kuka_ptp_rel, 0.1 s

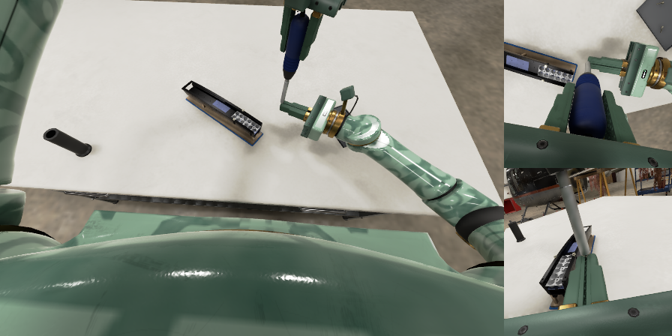R joints 34 46 -48 110 -63 21 -82, 501 -67 112, 43 90 -8, 90 -43 -1, 1. L joints 118 -1 -89 72 144 -117 83, 506 -58 269, 1 0 -100, -50 -86 0, 32. Torso joints 242. Base. Camera 164 4 489, 36 2 -93, 7 -100 0

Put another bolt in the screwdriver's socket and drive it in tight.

R: GRIP(0.0)
L: GRIP(0.5)
